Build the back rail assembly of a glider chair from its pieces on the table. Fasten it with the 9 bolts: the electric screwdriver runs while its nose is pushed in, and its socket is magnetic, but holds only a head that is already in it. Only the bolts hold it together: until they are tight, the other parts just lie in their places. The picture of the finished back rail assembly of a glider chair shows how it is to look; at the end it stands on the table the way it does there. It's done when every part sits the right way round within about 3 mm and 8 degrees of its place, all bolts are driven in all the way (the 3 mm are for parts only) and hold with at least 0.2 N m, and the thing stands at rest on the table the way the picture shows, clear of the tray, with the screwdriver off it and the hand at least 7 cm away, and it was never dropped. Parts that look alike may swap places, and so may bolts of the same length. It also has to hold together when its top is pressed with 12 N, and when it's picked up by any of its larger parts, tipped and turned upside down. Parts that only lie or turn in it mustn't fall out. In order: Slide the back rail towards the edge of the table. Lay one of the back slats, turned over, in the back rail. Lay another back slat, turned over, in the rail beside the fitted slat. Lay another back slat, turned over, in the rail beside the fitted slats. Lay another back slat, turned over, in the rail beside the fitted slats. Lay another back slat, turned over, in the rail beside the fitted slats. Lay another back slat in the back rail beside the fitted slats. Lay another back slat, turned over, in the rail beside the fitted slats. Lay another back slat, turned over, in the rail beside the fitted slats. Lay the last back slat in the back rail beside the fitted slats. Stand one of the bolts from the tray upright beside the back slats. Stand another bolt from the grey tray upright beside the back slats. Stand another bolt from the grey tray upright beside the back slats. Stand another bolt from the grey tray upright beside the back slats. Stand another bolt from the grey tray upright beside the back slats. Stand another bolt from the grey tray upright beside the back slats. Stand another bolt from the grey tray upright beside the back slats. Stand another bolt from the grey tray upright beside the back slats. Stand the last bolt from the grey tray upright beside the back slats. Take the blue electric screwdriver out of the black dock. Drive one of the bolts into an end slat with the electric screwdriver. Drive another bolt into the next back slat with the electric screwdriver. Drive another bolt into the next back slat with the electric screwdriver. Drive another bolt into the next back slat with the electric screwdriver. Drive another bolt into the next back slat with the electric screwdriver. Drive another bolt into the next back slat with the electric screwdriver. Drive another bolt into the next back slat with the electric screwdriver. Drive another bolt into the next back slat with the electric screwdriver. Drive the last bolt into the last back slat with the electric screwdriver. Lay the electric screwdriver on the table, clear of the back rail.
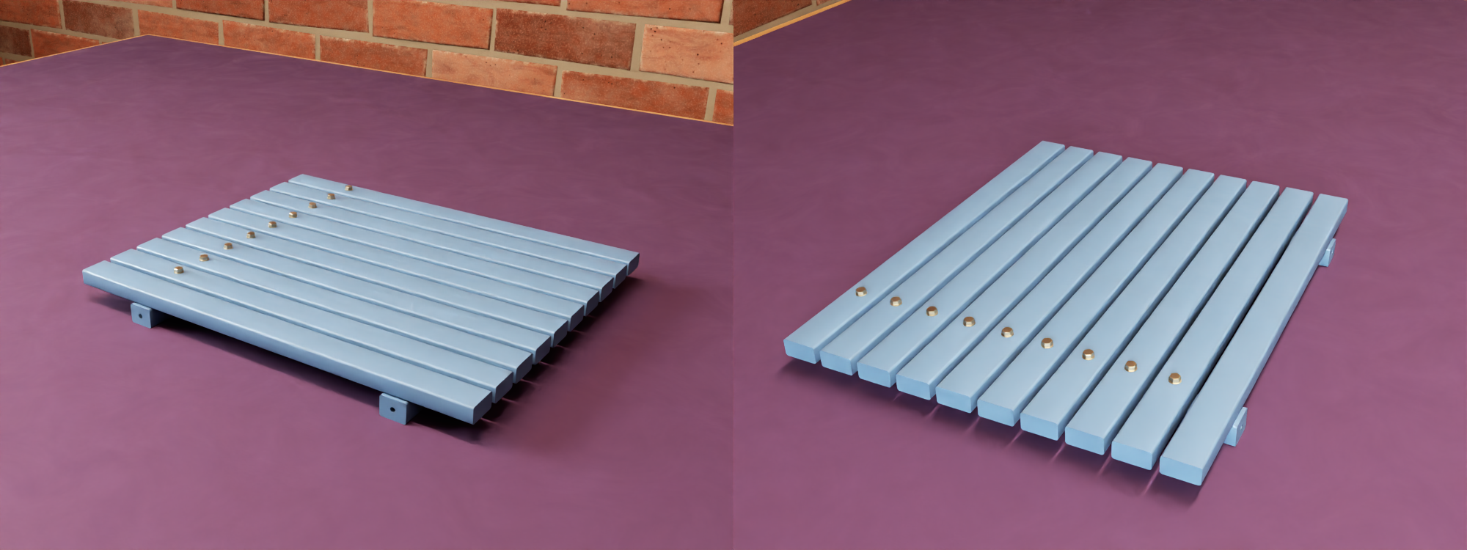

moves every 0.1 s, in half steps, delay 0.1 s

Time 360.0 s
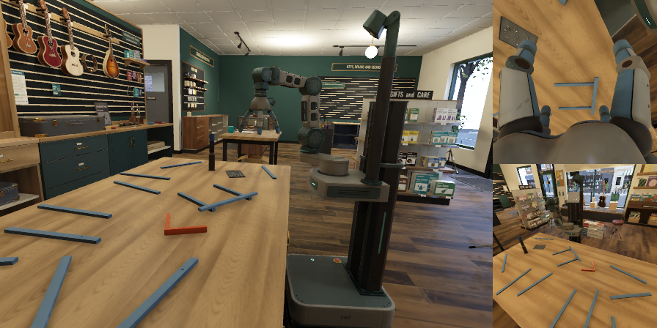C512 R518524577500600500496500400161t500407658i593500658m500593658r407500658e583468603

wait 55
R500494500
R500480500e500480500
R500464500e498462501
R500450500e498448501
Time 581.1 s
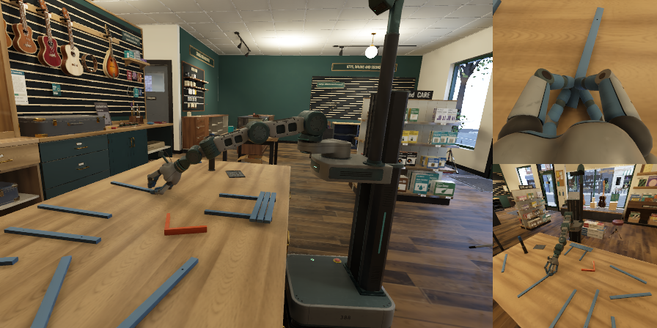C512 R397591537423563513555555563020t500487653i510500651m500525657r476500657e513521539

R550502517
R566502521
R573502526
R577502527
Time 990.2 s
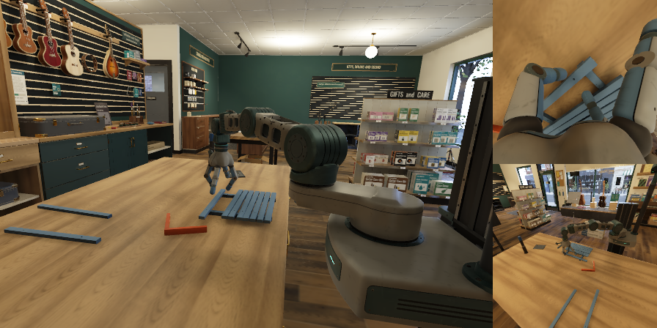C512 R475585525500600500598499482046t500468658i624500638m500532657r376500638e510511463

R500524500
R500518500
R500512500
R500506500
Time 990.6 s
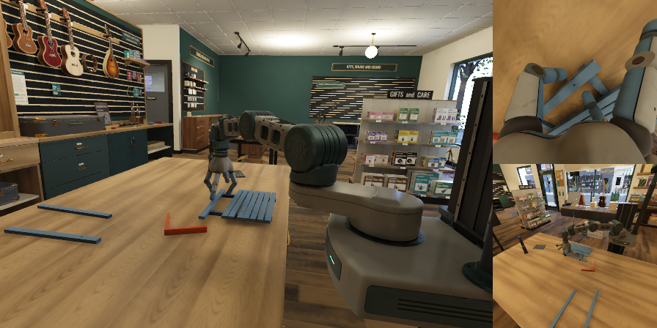C512 R475590525501600500598499482046t500468658i624500638m500533657r376500638e509513463

hold
hold
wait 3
Rt500506500m500496500
hold
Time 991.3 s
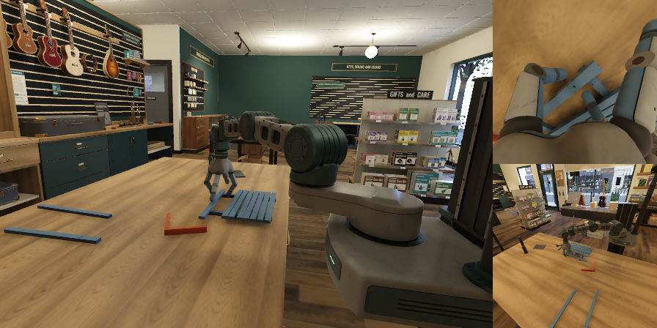C512 R475591525500600500598500482044t500469658i624500638m500532657r376500638e510513463

Rt500506499m500496500
Rt500506499m500496500
Rt500505500m500496500
Rt500504500m500496500
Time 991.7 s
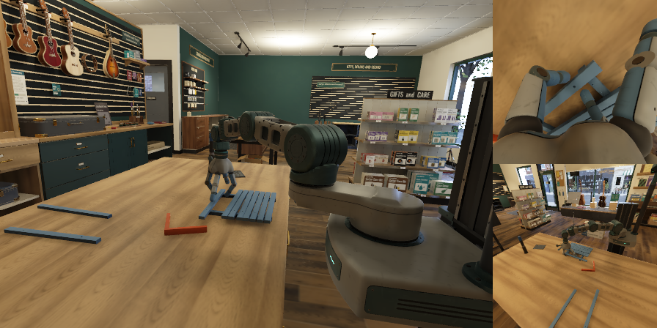C512 R475591525500600500598500482031t500477657i624500638m500527657r376500638e510513463

Rt500504500m500496500
Rt500505500m500496500
Rm500496500
Rt500505500m500496500
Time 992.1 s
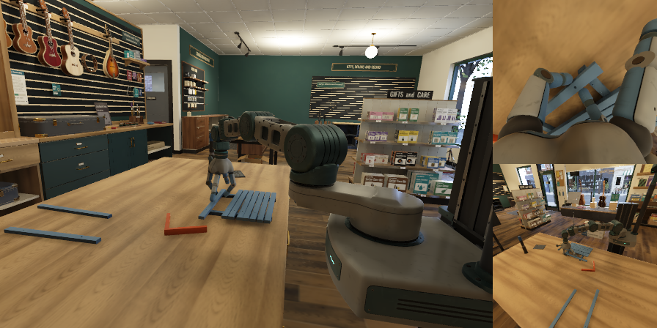C512 R475591525500600500598500482021t500482657i624500638m500522657r376500638e510513463

Rt500505500m500496500
Rt500501500m500499500
Rt500502498i498500502m500495497r503500503
Ri496500503r506500505
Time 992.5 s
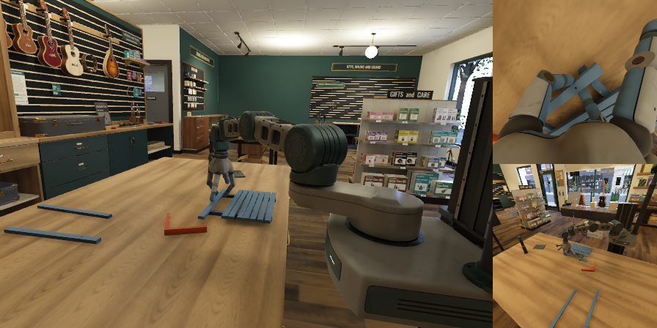C512 R475591525500600500598500482019t500484658i624500639m500521658r377500639e510513463

Rt500504498i495500504m500493497r507500506
Ri495500504m500494499
R500498500i493500505r506500504
hold
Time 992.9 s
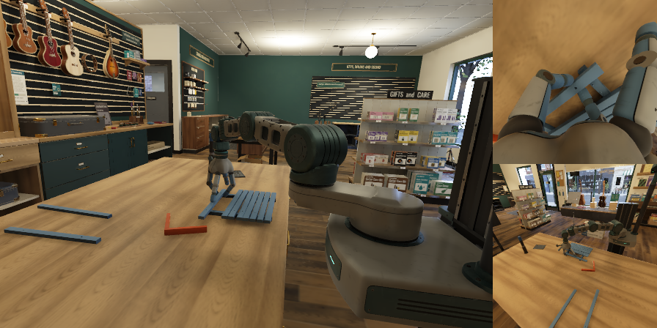C512 R475591525500600500598500482018t500484657i617500644m500520658r383500644e510513463

Ri495500504r505500503
Ri497500503m500494497r504500503
hold
hold
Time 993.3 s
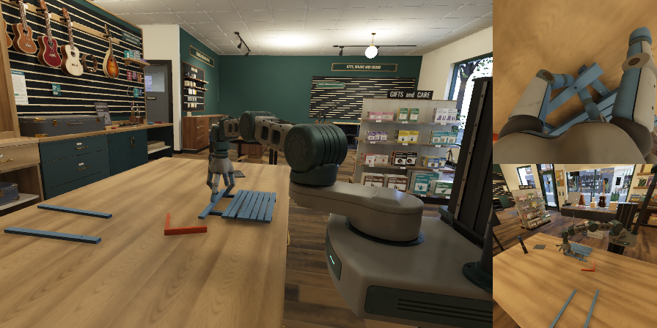C512 R475591525500600500598500482018t500484657i613500648m500520658r385500645e510513463

R500498500i503500498
R500494500i505500496
R500488500
R499480498
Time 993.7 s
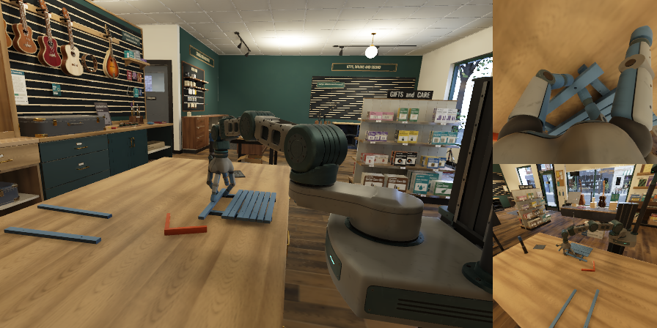C512 R475589525500600500598500482018t500484657i616500645m500520658r387500647e510512463

R500470496i501500499
R501460493
R499450487
R499442483i498500502
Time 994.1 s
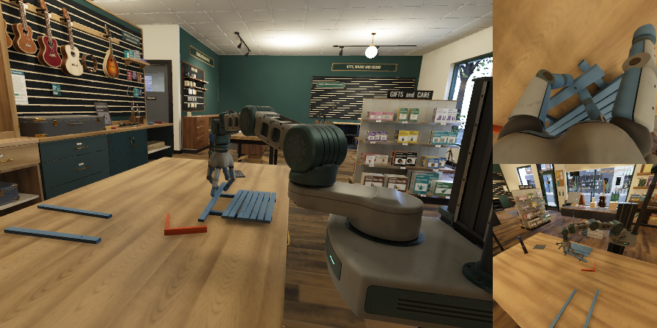C512 R475581524500600500598500482018t500484657i617500644m500520658r388500648e510507461

R497436477t500504499i496500503e498466475
R495434474i497500502
R492436468i499500500
R492436466i499500500
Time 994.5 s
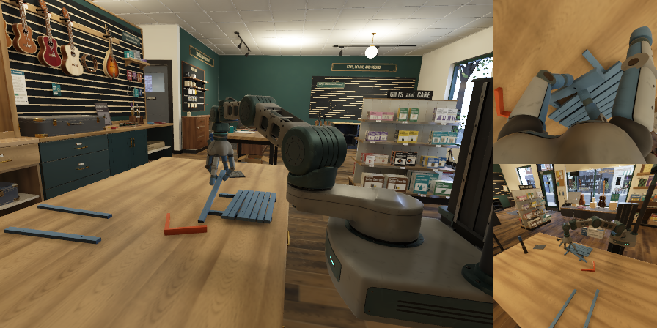C512 R474568518500600500598500482018t500484658i614500647m500520658r388500648e509498455

R492438462i498500501
R493442459
R491446456
R491448451i499500501
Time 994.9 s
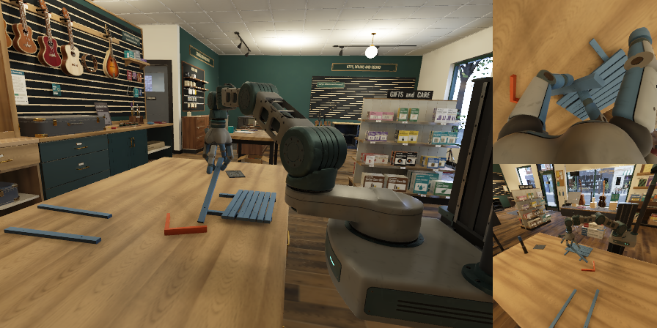C512 R473555510500600500598500482018t500484658i612500647m500520658r388500648e508490447

R492450449
R492452447
R491458445
R489462441
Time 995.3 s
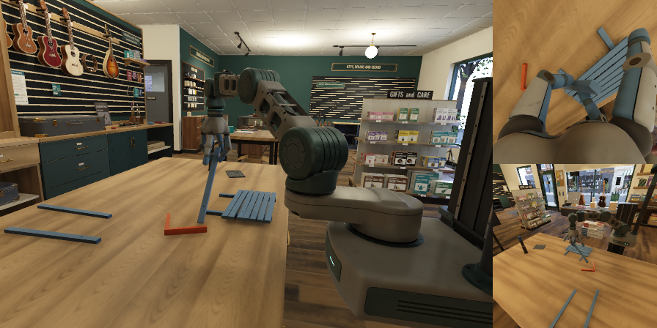C512 R471545498500600500598500482018t500484658i611500648m500520658r388500648e508482437

R488466438e499478448
R489470437
R489474437
R489476437m500495498
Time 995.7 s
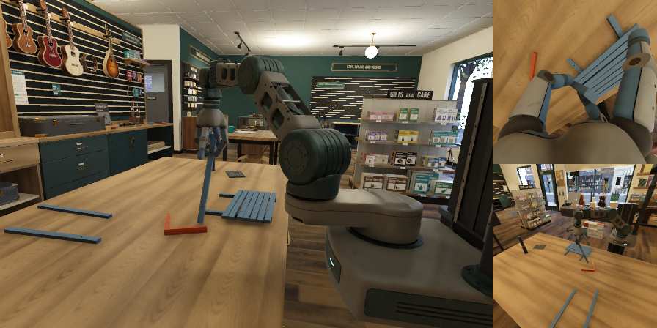C512 R468538485500600500598500482017t500484658i611500648m500520657r388500648e509477425

R489482437
R489486437t500504498
R490490439
R490494443
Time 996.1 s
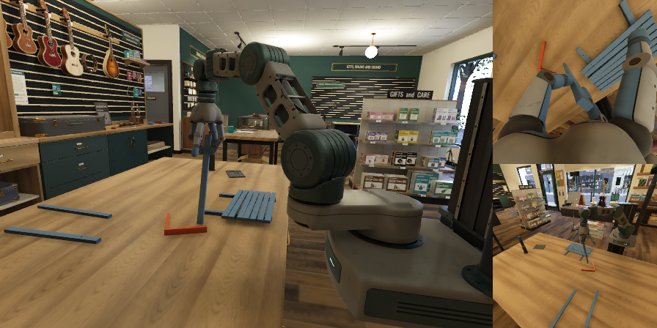C512 R466534472500600500598500482017t500484658i611500648m500520657r388500648e510472414

R489498446
R489500446
R491496451
R494492461
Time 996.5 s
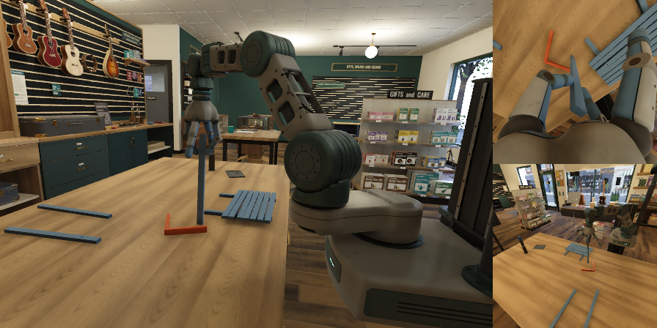C512 R464533460500600500598500483017t500484658i611500648m500520658r388500648e511469406

R495488478
R498486490
R499488498498490501500
R500494500498472501500
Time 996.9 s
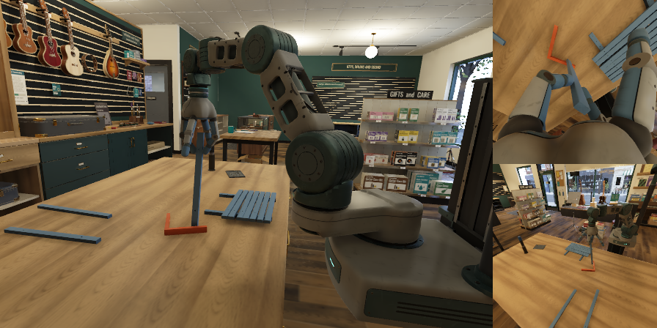C512 R463531457500600500599500485018t500484658i611500648m500521658r388500648e512468404

R500496500500450500500
R500498500500430500500
R500498500500416500500
R500500500500406500500
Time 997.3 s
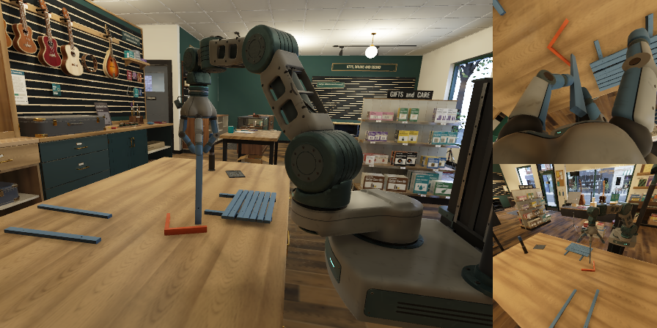C512 R464531457500600500595500533018t500484658i611500648m500521658r388500648e512468404

R499500498500400500500
R500500500500400500500e497500497
R501498502500400500500
R502500499500400500500
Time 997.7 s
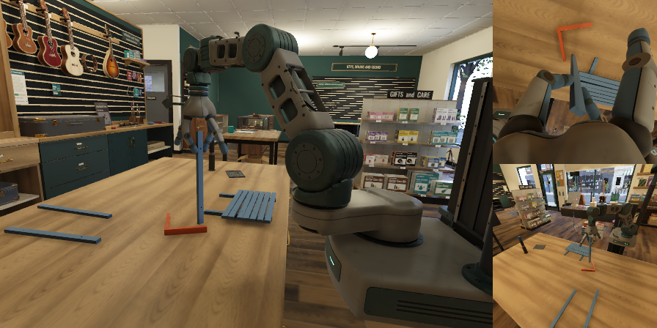C512 R464530457500600500547500588018t500484658i611500648m500521658r388500648e511467404

R500502500500426500500
R500500500500466500500m500494497
hold
R500498500
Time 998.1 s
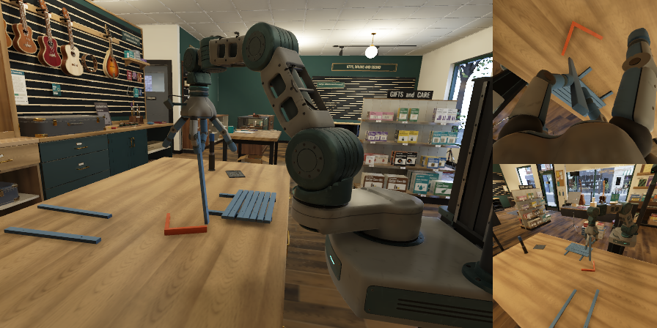C512 R464531457500600500515500599018t500484658i611500648m500521658r388500648e512467404

hold
hold
R500500500500492500500
R500500500500458500500
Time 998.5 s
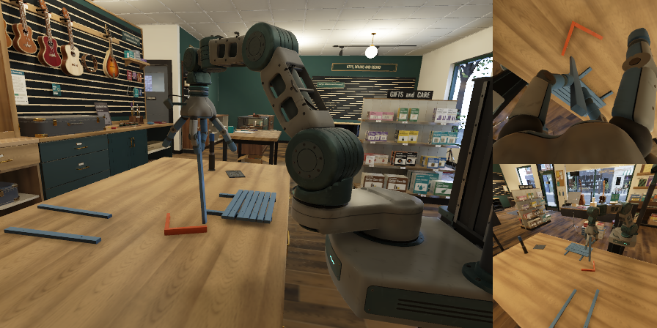C512 R464531457500600500513500599018t500484658i611500648m500521657r388500648e512467404

R500500500500420500500
R500500500500402500500
R500500500500400500500
R500500500500404500500
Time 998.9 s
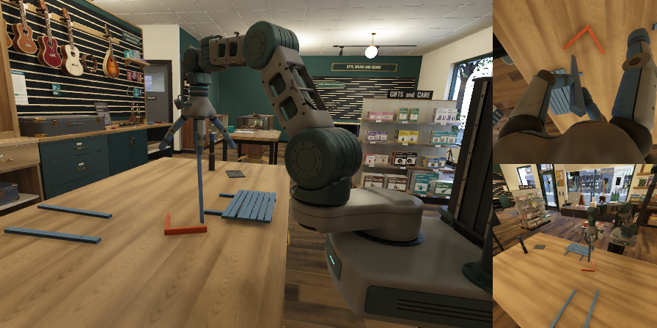C512 R464531457500600500450500587018t500484658i611500648m500521657r388500648e512466404

R498498501500408500500
R498498501500414500500
R500498500500422500500
R500500500500438500500
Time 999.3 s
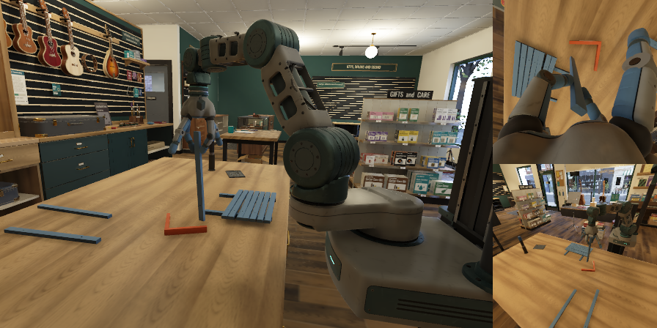C512 R463531457500600500408500539018t500484658i611500648m500521657r388500648e512465405

R500500500502454499500
R501502497502476499500
R500506496500492500500
R501512502
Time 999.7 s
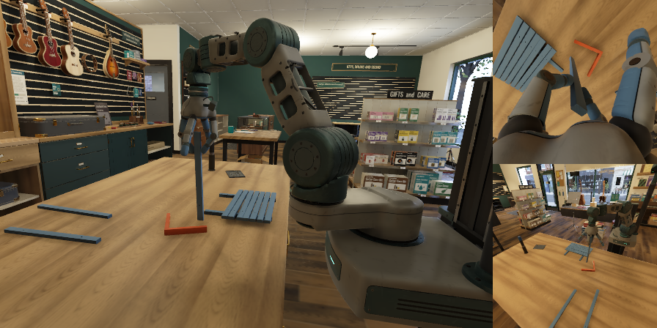C512 R463531457500600501402500518018t500484658i611500648m500521657r388500648e512465404

R502514514e492512508
R505510531
R508504542
R509502555
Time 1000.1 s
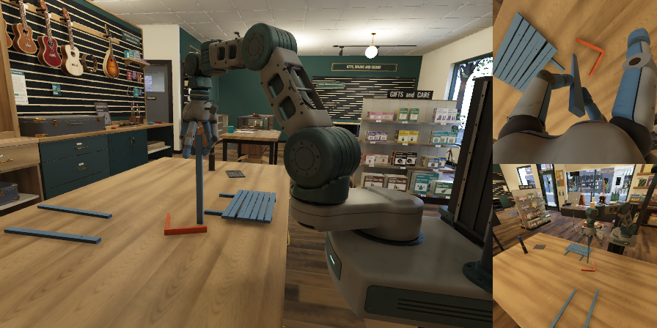C512 R464533463500600500402500518018t500484658i611500648m500521657r388500648e511467408

R512506561
R513508564
R513512569
R511518569
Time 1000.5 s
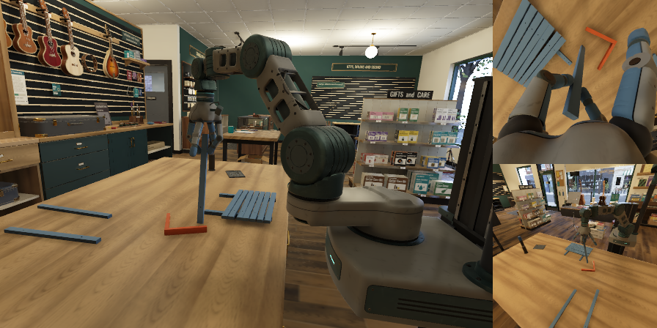C512 R467535476500600500402500518017t500484658i611500648m500521657r388500648e510471419

R512524567
R514528566
R512530567
R510534566
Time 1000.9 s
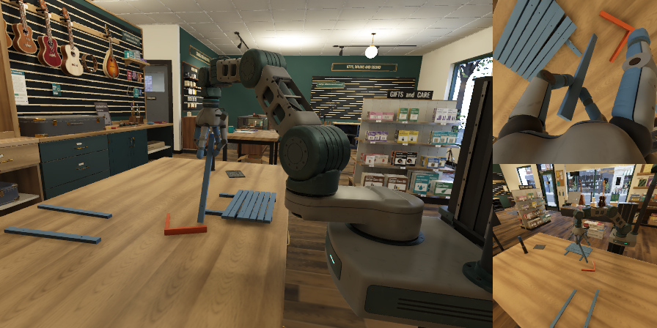C512 R470541491500600500402500518017t500484658i611500648m500521657r388500648e509476431

R508536562
R510538557
R509540555
R508544553
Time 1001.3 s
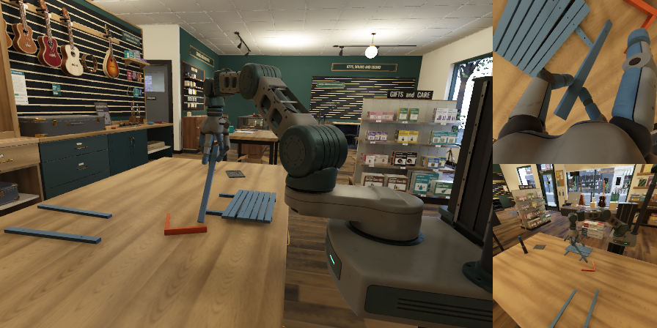C512 R471549503500600500402500518017t500484658i611500648m500521657r388500648e509483442

R508548553
R507550550e500546544
R508552547
R507556541
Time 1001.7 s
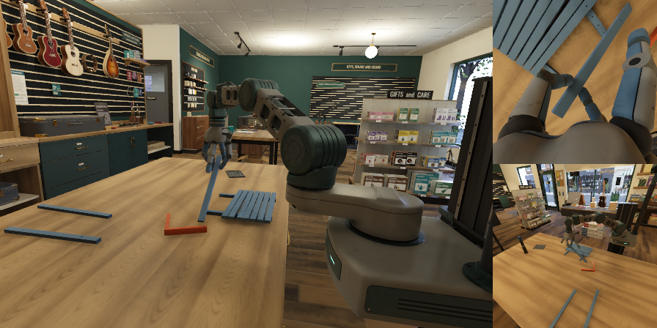C512 R473560514500600500402500518018t500484658i611500648m500521657r388500648e509492452

R507560536
R508560532
R509558529
R507556521
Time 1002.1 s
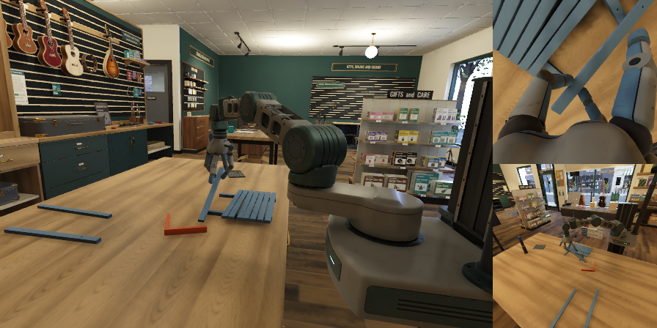C512 R475573521500600500402500518018t500484658i611500648m500521657r388500648e510500459

R505554515
R502550510
R501546508
R498538505
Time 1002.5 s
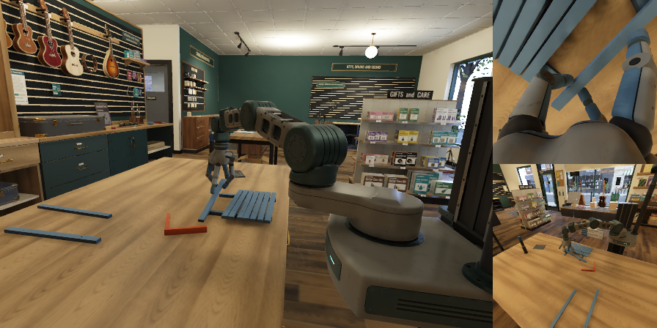C512 R476584524500600500402500518017t500484658i611500648m500521657r388500648e510506462

R500530504
R502524504
R502518504
R499512503
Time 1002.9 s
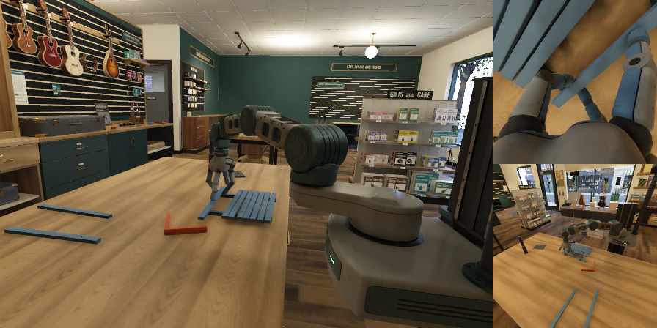C512 R476589525500600500402500519017t500484658i611500648m500521657r388500648e510509463

R499508503m500494498
hold
hold
hold
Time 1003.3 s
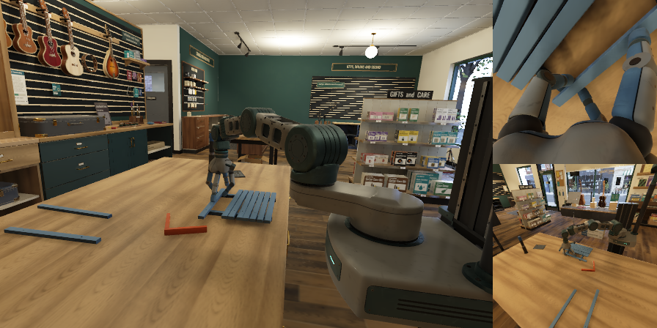C512 R476590525500600500402500518018t500484658i612500648m500521658r388500648e510510464

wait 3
Rt500502499m500496498
Rt500501500m500499500
Rt500498500i501500500m500502500
Rt500496500i501500500m500504500
Rt500490499i502500499m500508499r498500499
Rt500485500i507500494m500511500r493500495
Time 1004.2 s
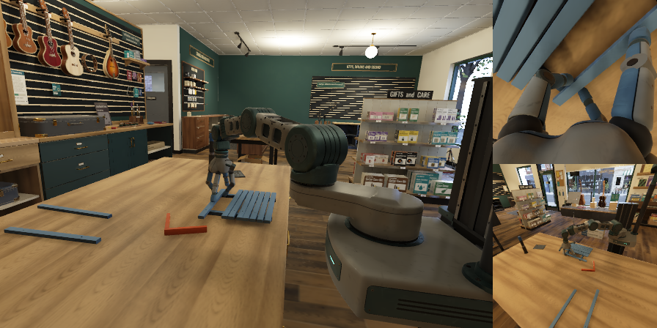C512 R476590525500600500402500519024t500481658i613500647m500524658r388500648e510510464

Ri508500493m500508500r491500493
Ri506500495m500504500r492500493
Ri505500495r494500495
hold
